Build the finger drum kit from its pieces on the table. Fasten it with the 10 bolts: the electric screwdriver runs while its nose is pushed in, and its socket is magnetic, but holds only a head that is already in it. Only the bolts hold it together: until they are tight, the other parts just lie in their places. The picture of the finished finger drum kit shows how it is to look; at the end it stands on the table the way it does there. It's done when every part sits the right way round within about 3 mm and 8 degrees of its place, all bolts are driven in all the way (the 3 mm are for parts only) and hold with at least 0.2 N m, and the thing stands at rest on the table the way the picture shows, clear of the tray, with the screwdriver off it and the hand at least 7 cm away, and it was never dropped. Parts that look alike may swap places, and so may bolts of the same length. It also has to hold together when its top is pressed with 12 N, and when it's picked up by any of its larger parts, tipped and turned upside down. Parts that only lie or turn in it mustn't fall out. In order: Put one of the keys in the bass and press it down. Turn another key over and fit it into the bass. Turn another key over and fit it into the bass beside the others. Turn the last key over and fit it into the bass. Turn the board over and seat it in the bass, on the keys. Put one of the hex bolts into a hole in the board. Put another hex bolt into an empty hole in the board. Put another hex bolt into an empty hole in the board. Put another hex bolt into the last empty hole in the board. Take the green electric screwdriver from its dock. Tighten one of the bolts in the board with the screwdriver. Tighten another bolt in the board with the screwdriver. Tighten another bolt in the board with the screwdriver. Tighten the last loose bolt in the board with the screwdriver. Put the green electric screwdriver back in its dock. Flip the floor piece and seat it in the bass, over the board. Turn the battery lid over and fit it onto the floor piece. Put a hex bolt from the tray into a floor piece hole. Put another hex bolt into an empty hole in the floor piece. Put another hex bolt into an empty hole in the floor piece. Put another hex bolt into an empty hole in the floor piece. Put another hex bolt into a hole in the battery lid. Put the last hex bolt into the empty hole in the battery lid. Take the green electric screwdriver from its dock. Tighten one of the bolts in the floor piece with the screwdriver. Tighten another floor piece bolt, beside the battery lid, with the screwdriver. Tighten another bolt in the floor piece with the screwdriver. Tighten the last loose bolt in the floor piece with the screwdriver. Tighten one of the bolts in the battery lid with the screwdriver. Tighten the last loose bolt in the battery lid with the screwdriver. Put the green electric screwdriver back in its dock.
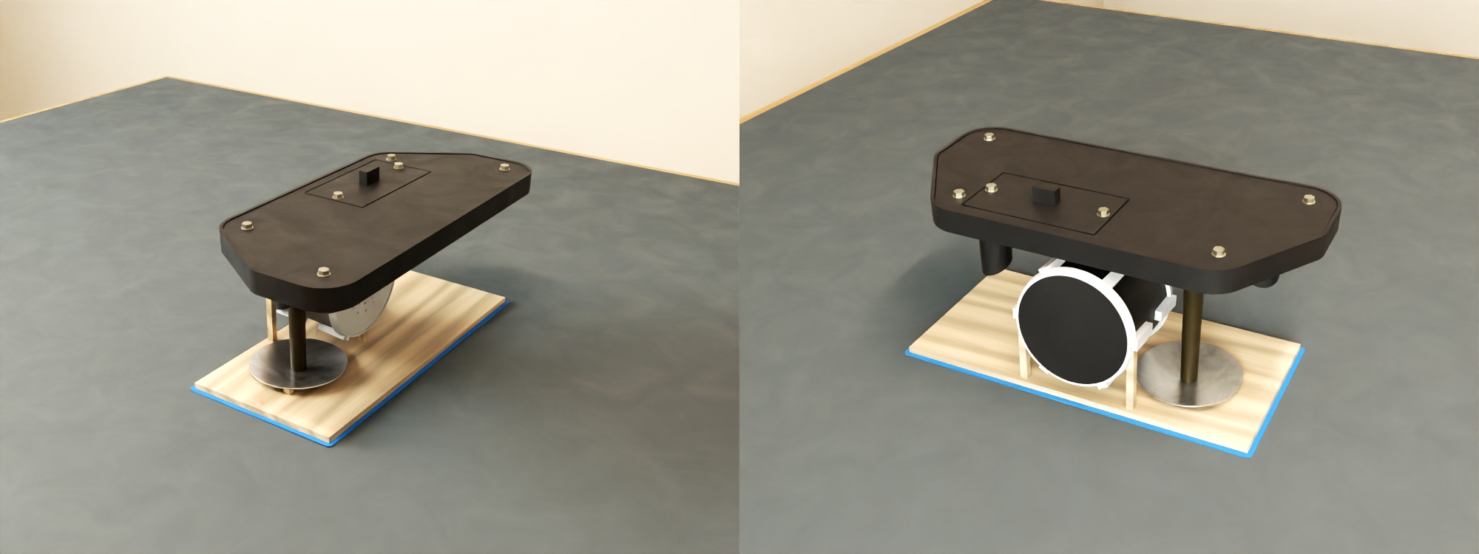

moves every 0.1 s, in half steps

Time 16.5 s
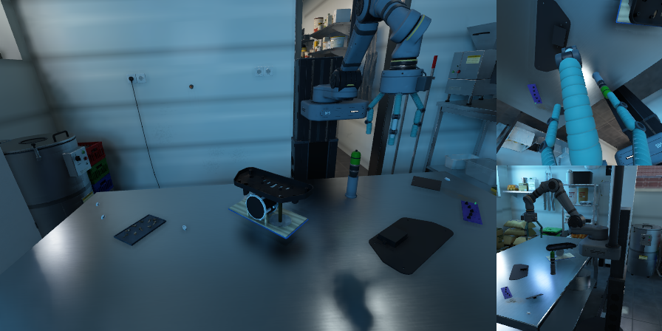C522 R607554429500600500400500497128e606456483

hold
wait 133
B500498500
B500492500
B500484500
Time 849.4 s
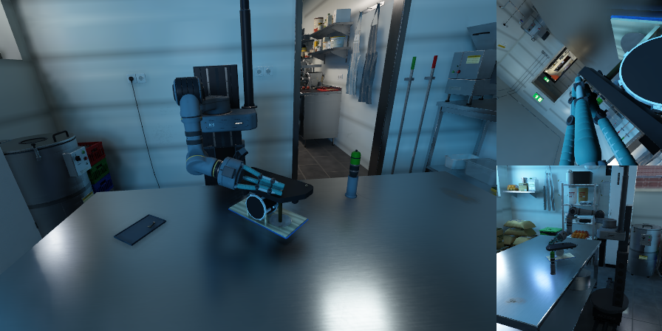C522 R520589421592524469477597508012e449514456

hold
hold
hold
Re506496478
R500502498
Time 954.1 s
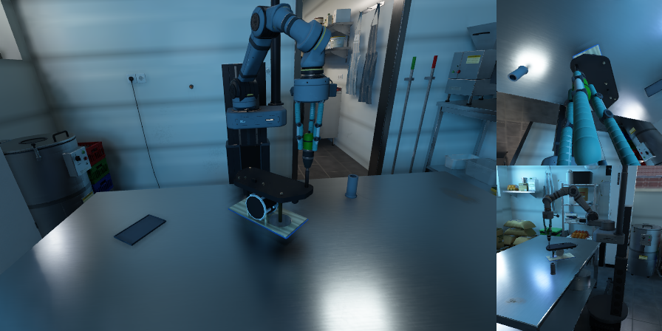C522 R544557432500600500457500410036e517464480

hold
hold
hold
hold
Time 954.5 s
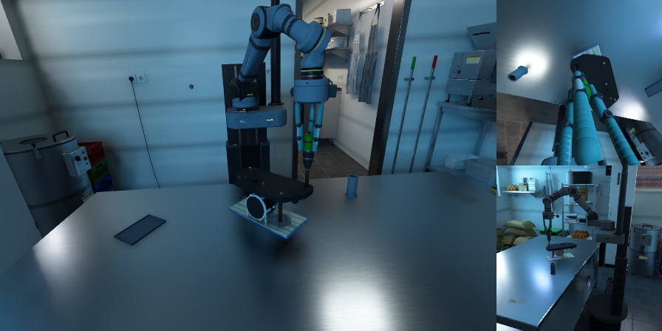C522 R544557432500600500456500410036e517464480

hold
hold
hold
hold
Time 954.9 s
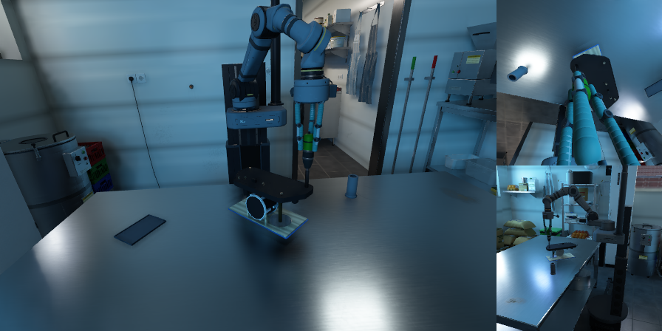C522 R544557432500600500456500410036e517464480

R500504500
R500490500
R496476501
R481472508
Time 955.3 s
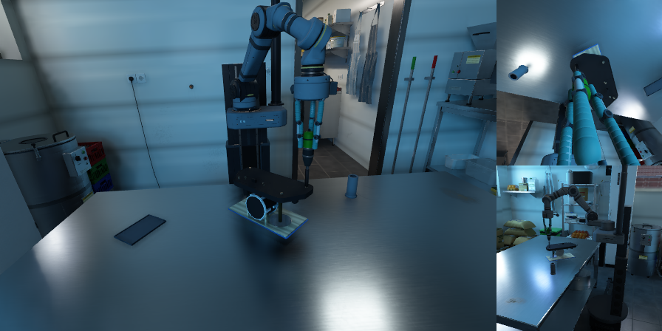C522 R543554432499600501456500410036e517463481

R462470514
R443478521
R429484524
R419488526
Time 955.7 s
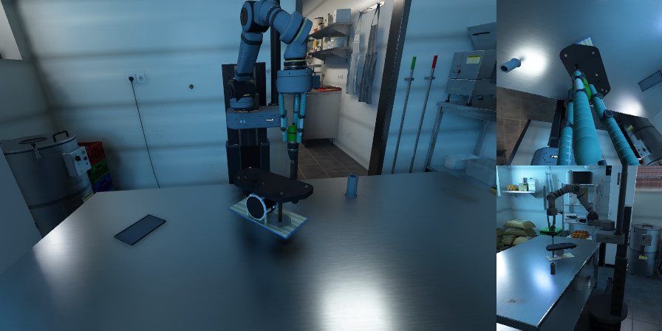C522 R530550436500600500456500410036e508458486

R412488529
R410488532
R411488534
R413490533
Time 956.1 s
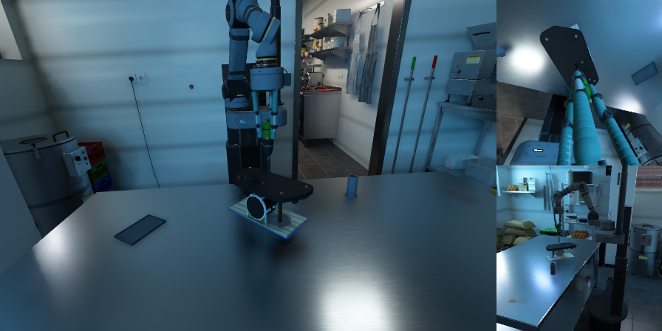C522 R510548443500600500456500410036e495453495

R412492531
R418492528
R426494527
R437498522
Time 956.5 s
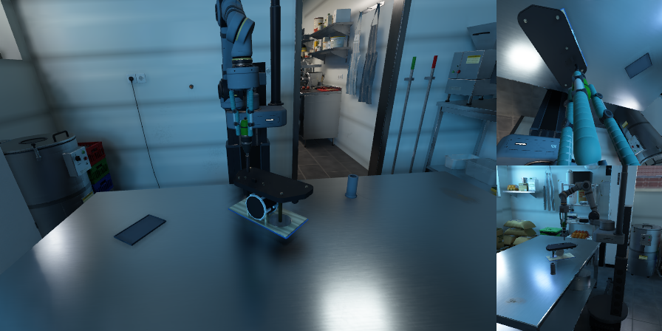C522 R493547449500600500456500410036e485451502

R448502516
R467508510
R483512505
hold
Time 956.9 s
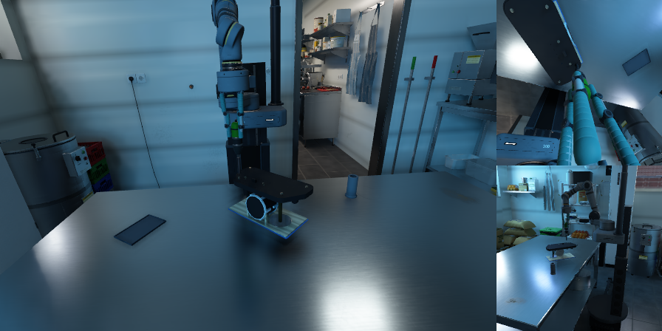C522 R487549452500600501456500410036e481450504

hold
R500498500
hold
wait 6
R499502504
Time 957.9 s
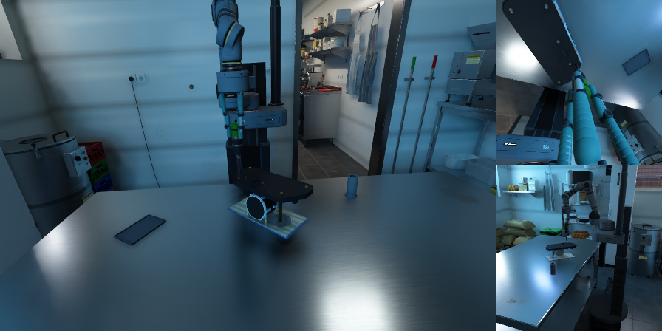C522 R487549451500600501456500410036e481450504

R499506506
R499508506
R497508507
R497506507
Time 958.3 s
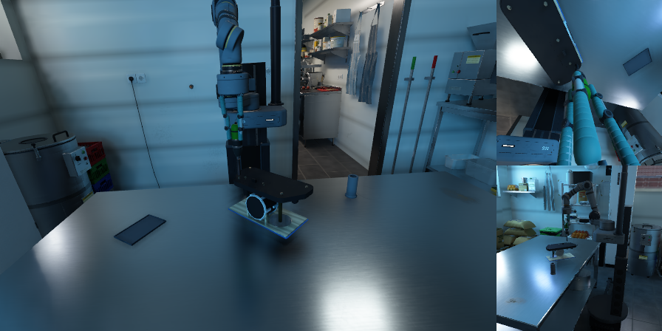C522 R486551453500600501456500410036e481450504

R497506507
R497506507
R497508507
R498508502
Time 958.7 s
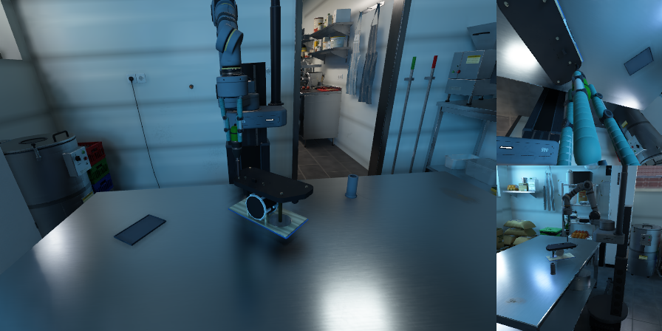C522 R486553454500600500456500410036e480450505

R500508502
R502506500
R500498500
hold
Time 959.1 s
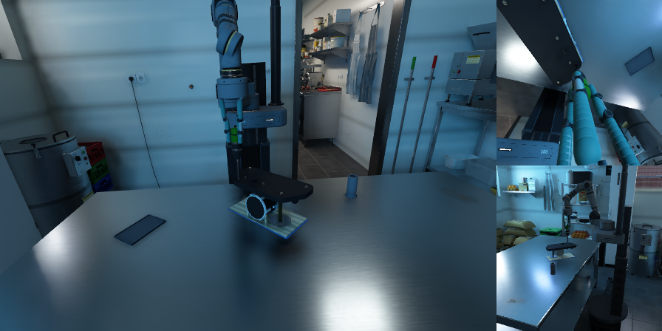C522 R486554454500600501456500410036e480450504

hold
hold
hold
hold
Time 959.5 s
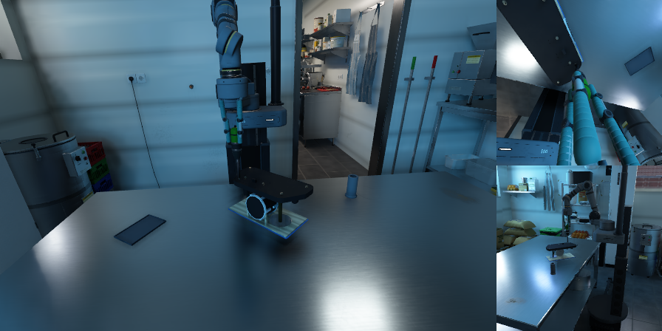C522 R486554454500600501456500410036e480450504

hold
hold
R500502502
R502506502
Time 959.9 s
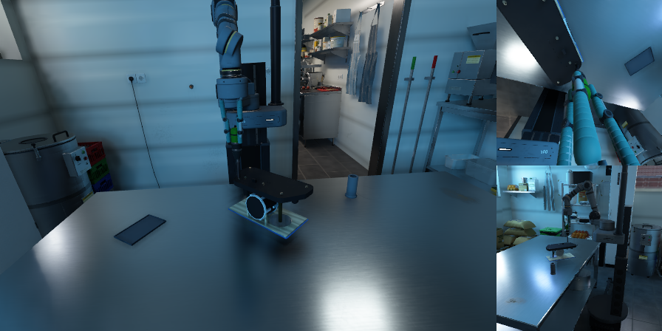C522 R486554454500600500456500410036e480450504

R502508500
R502508500502500500500
hold
R499506504
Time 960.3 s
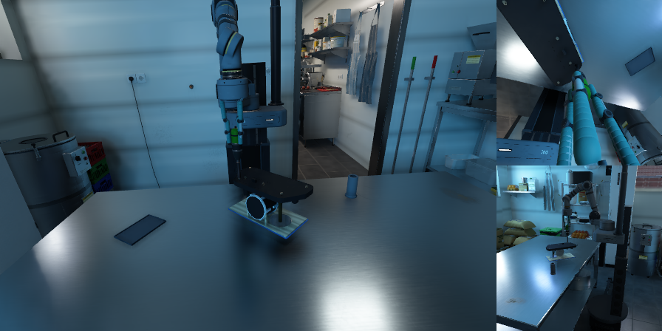C522 R486555454500600501456500410036e480450504

hold
R496506503
hold
R496506499
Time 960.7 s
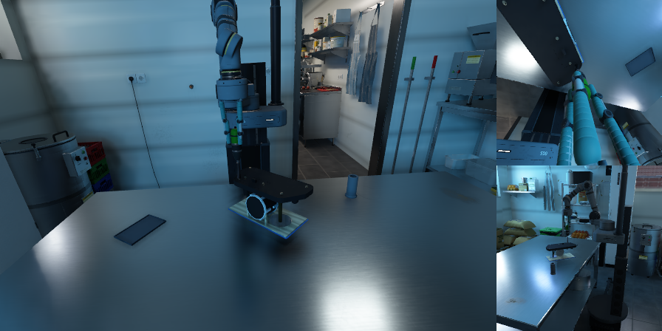C522 R486555454500600500456500410036e480450504

R498508498
R502506498
R502506500
R504506501
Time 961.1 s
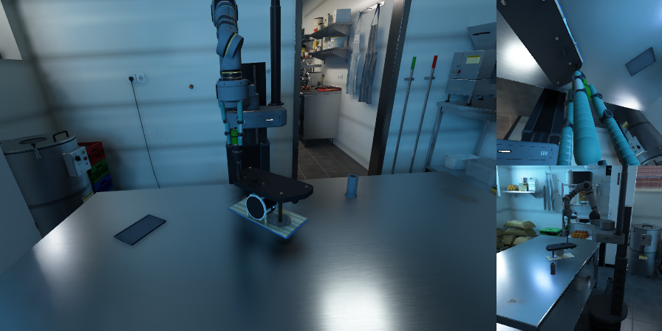C522 R486556454500600501456501410036e481451503

R503506504
R501506504
R499506504
R496508503
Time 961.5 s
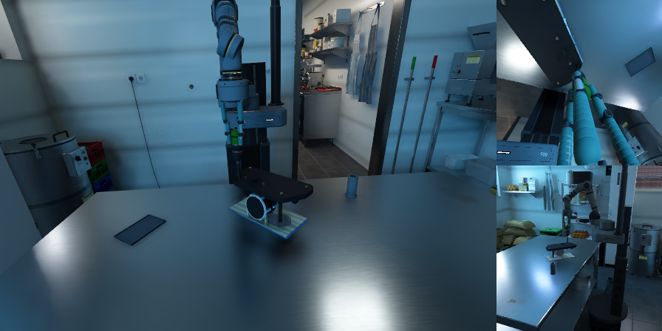C522 R486556454500600500456500410036e481450504

hold
R500506500
hold
hold
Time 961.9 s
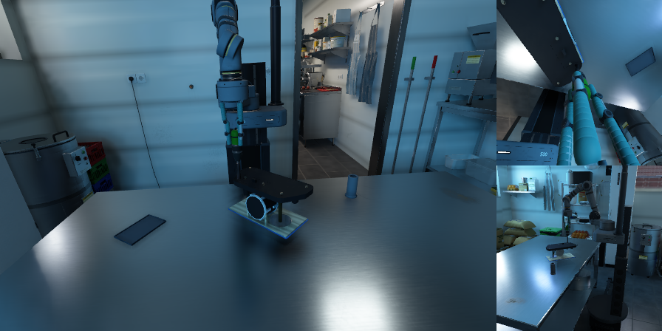C522 R486556454500600500456500410036e481451503

hold
hold
hold
hold
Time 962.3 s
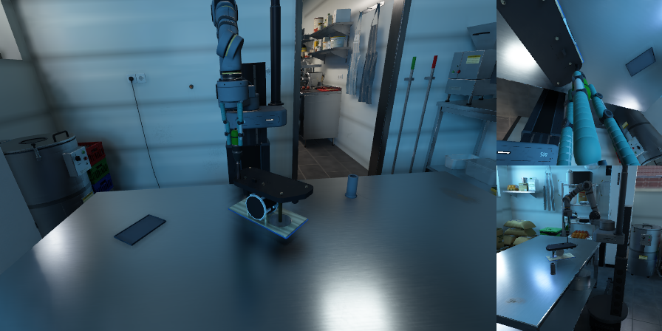C522 R486556454500600500456500410036e481451503

R498506502
hold
R498508502
hold
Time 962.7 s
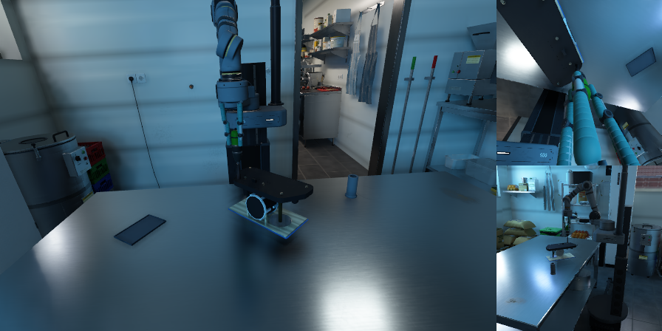C522 R486557454500600500456500410036e480451503

R500506500
hold
hold
R498508502
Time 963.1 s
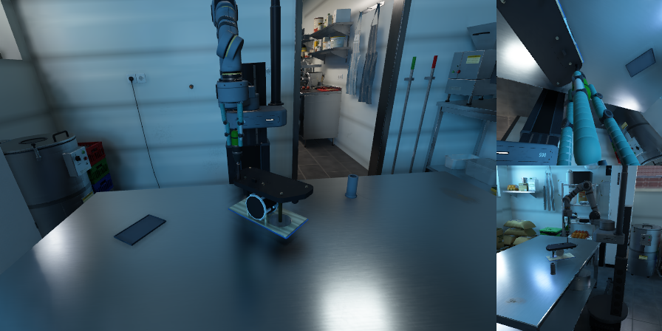C522 R486557454500600500458500409036e481451503

hold
hold
R500506500
hold
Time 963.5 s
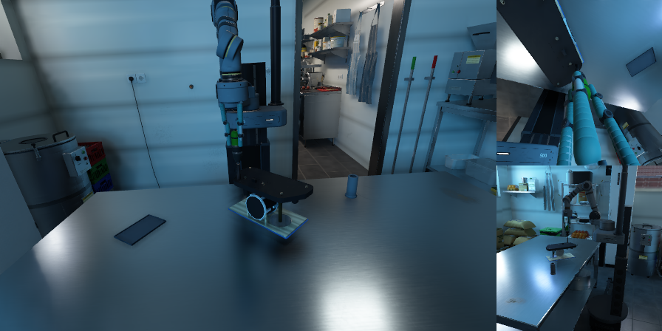C522 R486557454500600500456500410036e480451503

R500508500
hold
hold
hold
hold
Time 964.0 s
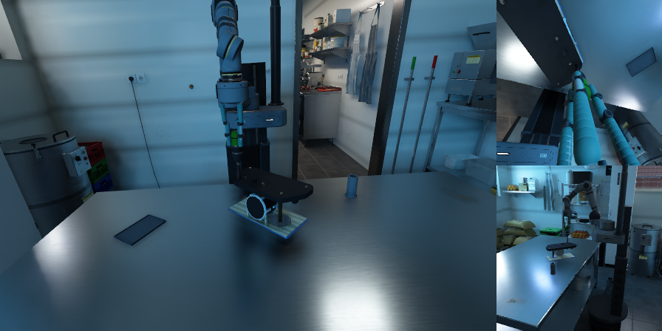C522 R486557454500600500456500410036e481451502

hold
hold
hold
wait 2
Re509500494
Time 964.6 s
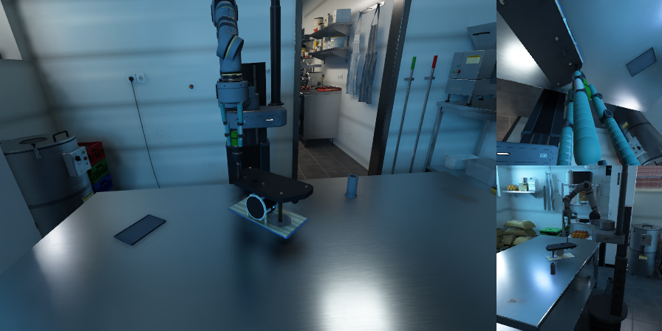C522 R486557454500600500456500410036e481451502

hold
R500498502
R500492502
R498496502
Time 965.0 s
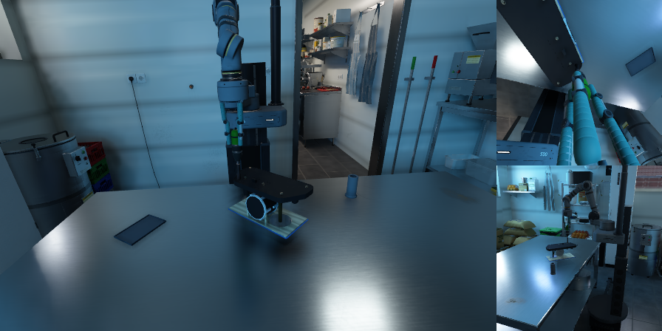C522 R486556454500600500456500410036e482450503

R498502502
R500510502
R500516502
hold
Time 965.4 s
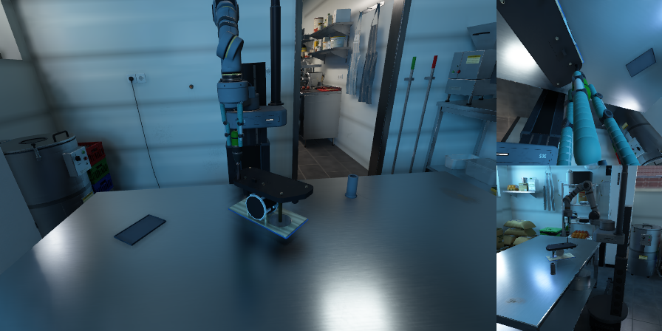C522 R486557454500600500457500410036e482450503

hold
hold
hold
hold
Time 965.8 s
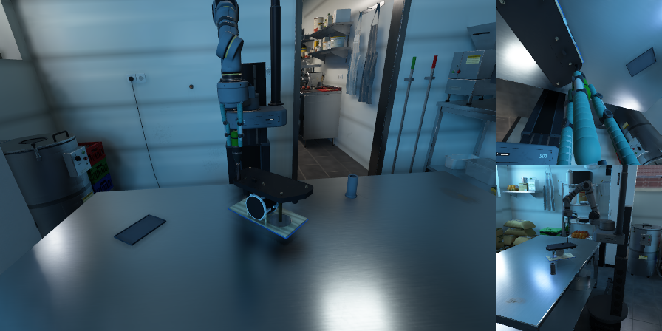C522 R486557454500600500456500410036e482450503

hold
hold
hold
R500500500
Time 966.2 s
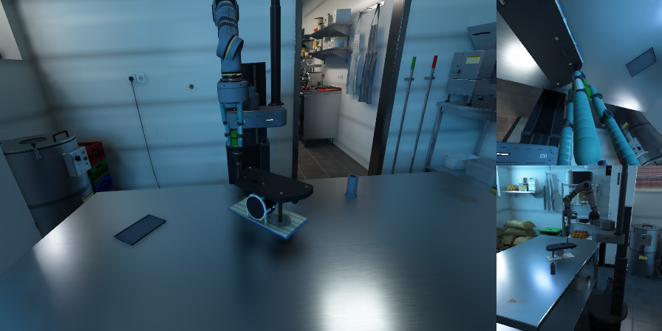C522 R486557454500600500456500410036e482450503

R500482500
R503472507
R508470521
R517474537
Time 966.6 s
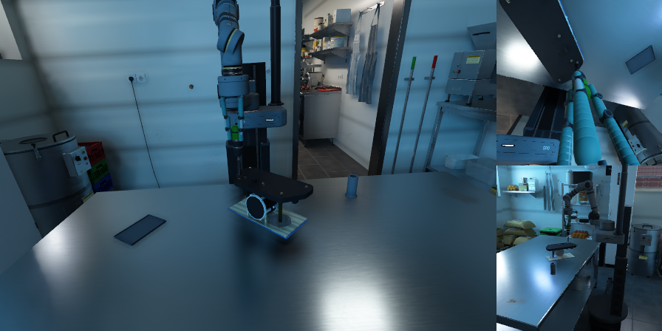C522 R487552457500600501456501410036e482449507

R525480554
R530486561
R531490565
R526496562
